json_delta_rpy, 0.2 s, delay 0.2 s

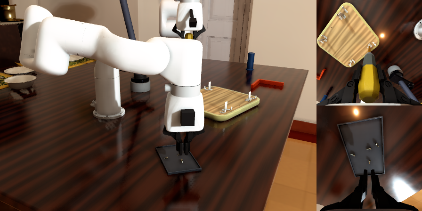R 477 -538 65, -1 0 -100, 83 56 -1, 8. L 289 -86 269, 1 -1 -100, -85 -53 -1, 31. Camera 766 -1201 454, -45 82 -35, 88 48 0

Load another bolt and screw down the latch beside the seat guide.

{"right": {"position": {"x": 0.1, "y": 0.1, "z": -0.8}, "grip": 0.10}, "left": {"grip": 0.00}}
